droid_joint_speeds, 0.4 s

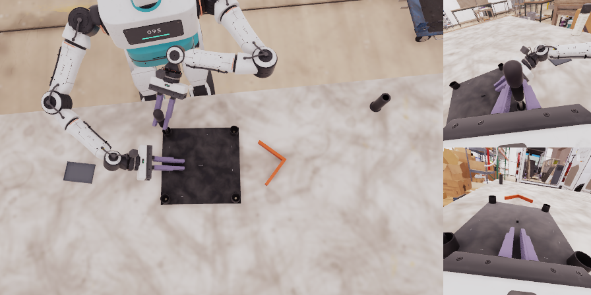R joints 63 37 -75 75 -43 44 -78, 576 -11 28, 17 92 -36, 98 -18 0, 17. L joints 91 24 -86 134 -142 82 -99, 442 -49 156, 71 -43 -56, -52 -86 -1, 29. Torso joints 215. Base. Camera 902 91 1375, -26 5 -96, 20 98 -1

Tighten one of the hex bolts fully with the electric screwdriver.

[0.00, 0.00, 0.00, 0.00, 0.00, 0.00, 0.00, 0.87, -0.02, 0.00, -0.02, 0.00, -0.03, -0.01, 0.01, 1.00, 0.000, 0.000, 0.000, 0.000]
